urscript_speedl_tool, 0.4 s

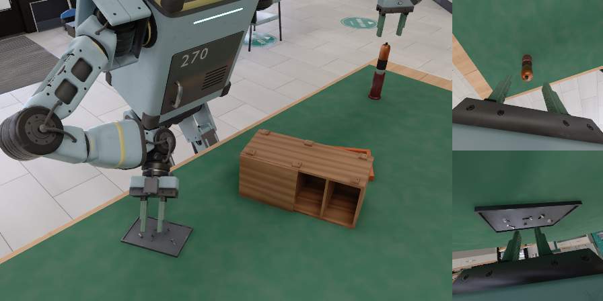R -181 720 699, -3 67 -74, 100 0 -4, 28. L 565 498 1411, 0 100 0, -99 0 -15, 62. Base. Camera 752, 0 58 82, 100 1 0

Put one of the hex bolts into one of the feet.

speedl(in_tool([0.004, 0.000, 0.007, 0.01, 0.01, 0.01]), a=5) # right
rq_move(219) # right
speedl(in_tool([0.000, 0.000, 0.000, 0.00, 0.00, 0.00]), a=5) # left
rq_move(111) # left
set_base([0.000, 0.000, 0.000])
